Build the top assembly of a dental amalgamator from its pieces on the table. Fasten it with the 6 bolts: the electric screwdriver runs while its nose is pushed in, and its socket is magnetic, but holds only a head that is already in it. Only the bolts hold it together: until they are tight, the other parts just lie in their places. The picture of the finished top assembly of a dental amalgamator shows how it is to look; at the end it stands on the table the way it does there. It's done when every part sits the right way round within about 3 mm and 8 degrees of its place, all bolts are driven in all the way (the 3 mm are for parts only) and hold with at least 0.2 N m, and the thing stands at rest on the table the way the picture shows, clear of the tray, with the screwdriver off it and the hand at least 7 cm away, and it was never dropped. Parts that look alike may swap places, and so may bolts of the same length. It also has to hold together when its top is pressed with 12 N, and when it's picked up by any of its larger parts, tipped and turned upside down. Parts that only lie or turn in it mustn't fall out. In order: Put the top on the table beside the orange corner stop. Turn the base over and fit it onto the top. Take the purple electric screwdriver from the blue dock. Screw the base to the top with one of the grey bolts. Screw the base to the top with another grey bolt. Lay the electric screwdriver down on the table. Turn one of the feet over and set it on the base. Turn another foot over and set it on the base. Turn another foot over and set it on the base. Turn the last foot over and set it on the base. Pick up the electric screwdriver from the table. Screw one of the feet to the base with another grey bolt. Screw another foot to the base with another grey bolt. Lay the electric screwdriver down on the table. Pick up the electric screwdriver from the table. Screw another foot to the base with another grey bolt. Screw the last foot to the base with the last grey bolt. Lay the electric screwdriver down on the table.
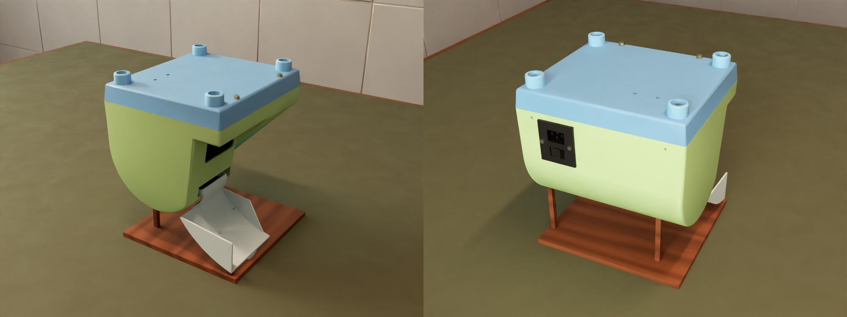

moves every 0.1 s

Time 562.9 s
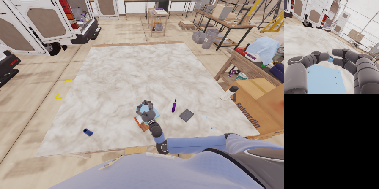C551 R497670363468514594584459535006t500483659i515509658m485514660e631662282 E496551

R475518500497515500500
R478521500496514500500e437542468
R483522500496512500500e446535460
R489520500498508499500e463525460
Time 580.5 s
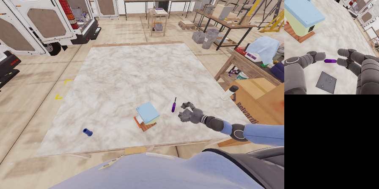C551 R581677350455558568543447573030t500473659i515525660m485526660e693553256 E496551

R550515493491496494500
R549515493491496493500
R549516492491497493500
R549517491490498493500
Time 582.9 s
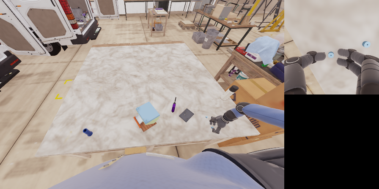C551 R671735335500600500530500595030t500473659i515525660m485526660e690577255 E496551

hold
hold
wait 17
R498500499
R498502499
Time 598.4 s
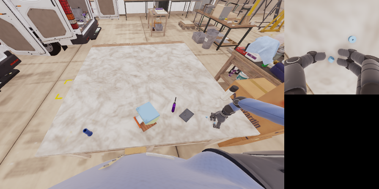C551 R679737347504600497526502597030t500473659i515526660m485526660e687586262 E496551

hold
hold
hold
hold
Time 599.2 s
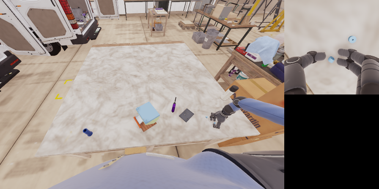C551 R679737347504600497526502597030t500473659i515526660m485526660e687586262 E496551

hold
hold
hold
hold
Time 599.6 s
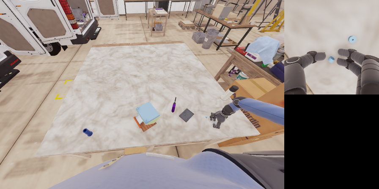C551 R679737347504600497526502597030t500473659i515526660m485526660e687586262 E496551

hold
hold
hold
hold
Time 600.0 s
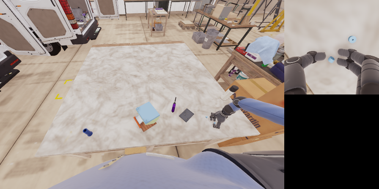C551 R679737347504600497526502597030t500473659i515526660m485526660e687586262 E496551

hold
hold
hold
R501500499500502500500
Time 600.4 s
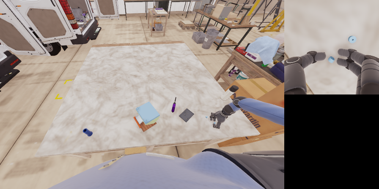C551 R679737347504600497526502597030t500473659i515526660m485526660e687586262 E496551

R503502499500505500500
R503503499500505500500
R502504499500505500500
R502504499500504500500
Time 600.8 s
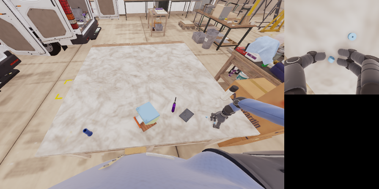C551 R680739347504600497532502595030t500473659i515526660m485526660e687588263 E496551

R501503499
R500503499
R499498499
Ri500501502
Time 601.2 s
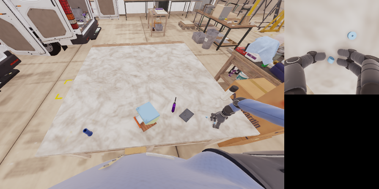C551 R681740347503600497534502594030t500473659i515525659m485525660e687589263 E496551

Ri500501502
R499498499
hold
hold
Rt500505499i500495500m500495500
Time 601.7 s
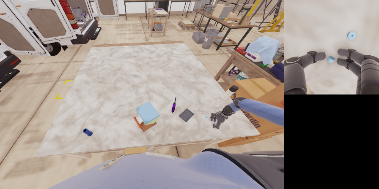C551 R681739347503600497534502594030t500473659i515525660m485525660e687588263 E496551

R500499499t500505500
Ri500495500m500495500
Rt500503500i500495500m500495500
Rt500503500i500496500m500495500
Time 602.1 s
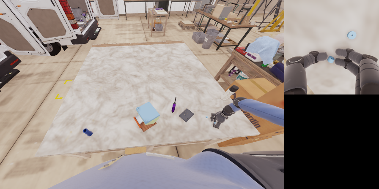C551 R681740347503600497534502594018t500478659i515518660m485519660e687588263 E496551

Rt500503500i500496501m500495500
Rt500504500i500496501m500495500
Rt500504500i500496501m500496500
Rt500500499i500500499m500499500
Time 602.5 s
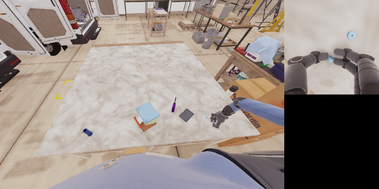C551 R681739347503600497534502594011t500481659i515514660m485515661e687588263 E496551

Rt500501498i500500499m500498498
Rt500503497i500498498m500496497
hold
Rt500505498i500496499m500495498
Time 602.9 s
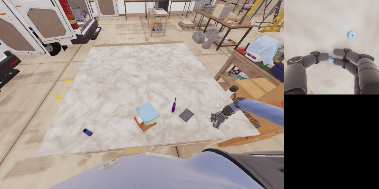C551 R681740347503600496534502594010t500482657i515513658m485515660e687588263 E496551

hold
hold
Rt500504499m500494498
Ri500499500
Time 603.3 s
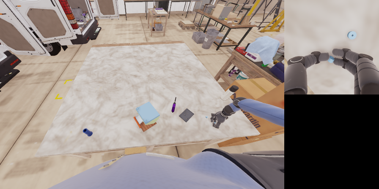C551 R681740347503600496534502594008t500483658i515510658m485515660e687588263 E496551

Rm500493497
Rt500504499i500499500
Rm500492497
Rt500505498
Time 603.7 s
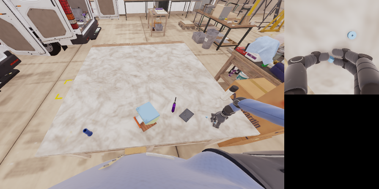C551 R681739347504600496534502594007t500483658i515509658m485515660e687588263 E496551

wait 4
Rm500492496
hold
hold
hold
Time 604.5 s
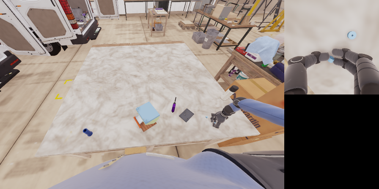C551 R681739347504600496534502594007t500483658i515509658m485515661e687588263 E496551

Rt500504498
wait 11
Rt500504499
hold
hold
Rm500492496
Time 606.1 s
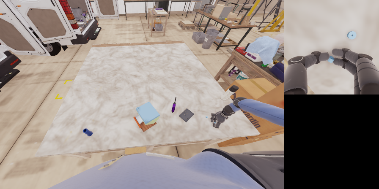C551 R681739347504600496534502594007t500483659i515509658m485515660e687588263 E496551

hold
hold
hold
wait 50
R499497499
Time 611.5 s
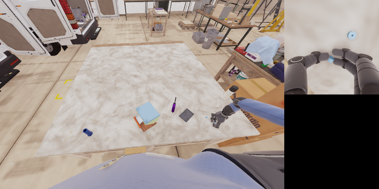C551 R681739347504600496534502594007t500483659i515509658m485515660e687588263 E496551

R498494499
R495490500502501500500
R492485501504503501500
R485479502506504503500
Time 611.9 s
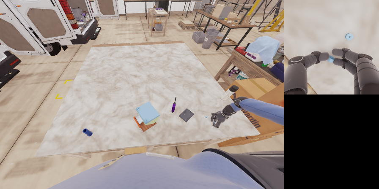C551 R678735348503600500536499593007t500483659i515509658m485514660e688585261 E496551

R478474503509506504500
R468472504511507505500
R460471506513508506500
R455471507513509507500
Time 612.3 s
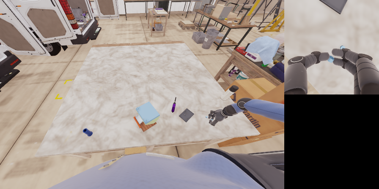C551 R664724351497599516547487587007t500483659i515509658m485514660e691569258 E496551

R453472506513509507500
R452473506513508506500
R451474507512507506500
R451476508511507506500
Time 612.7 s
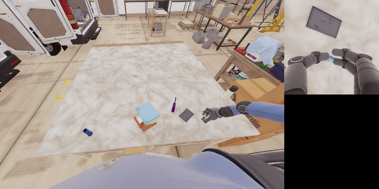C551 R644713355493594533558477578007t500483659i515509658m485514660e692558257 E496551

R450478507511507505500
R450478507511506505500
R450479507510506505500
R450481507510506505500t500505497
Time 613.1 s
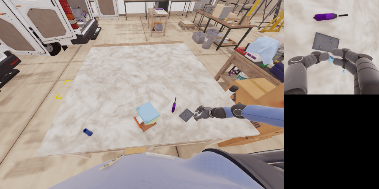C551 R624704359491588547567470568007t500483659i515509658m485514660e692558257 E496551

R448481507510506505500
R448482507510506504500
R448482508510506504500
R448482508510506504500
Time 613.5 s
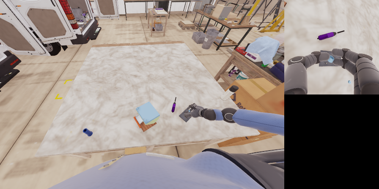C551 R602697363491580560574466557007t500483659i515509658m485514660e692570256 E496551

R449482509510506504500
R449483509510506504500
R449484509510507505500
R451485508510506504500t500504498
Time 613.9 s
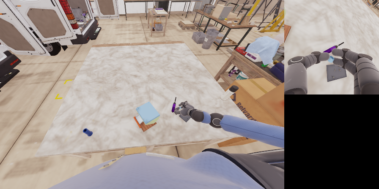C551 R581690368492570571582464545007t500483659i515509658m485514660e687592255 E496551

R454486508509506504500e478561497
R457487507509505503500
R463488507508505503500e470561493
R467491505507504502500
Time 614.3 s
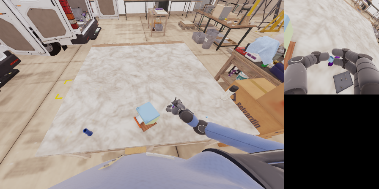C551 R564684371494562578586464535007t500483659i515509658m485514660e676620253 E496551

R468491506507504502500
R469493504507505502500
R469493504508505502500
R469494503508505502500
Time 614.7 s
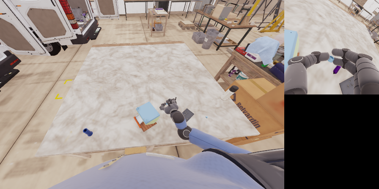C551 R552682374496555583589464527006t500483659i515509658m485514660e656647249 E496551

R469494503508505502500e443554488
R468494504508506502500
R467493505508506502500
R466494505509507503500
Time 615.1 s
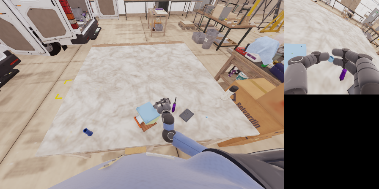C551 R539679376501546589592466517006t500483659i515509658m485514660e631669244 E496551

R462495506511507504500
R459497507512508504500e436532495
R459499507513509504500
R461501507514509505500
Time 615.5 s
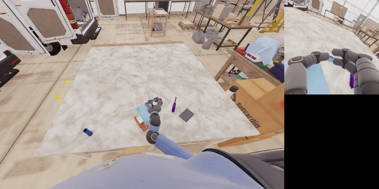C551 R523678380509531595596471500006t500483659i515509658m485514660e603683242 E496551

R468505505512508505500e452515491
R476509503509506504500
R485511501506504502500
R492510500504502501500
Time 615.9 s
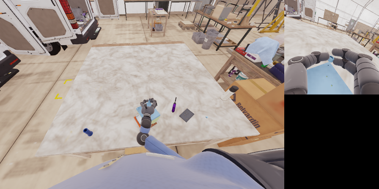C551 R514682382516520597596476489006t500483659i515509658m485514660e587688239 E496551

R497508500
R499505499
R499502499
hold
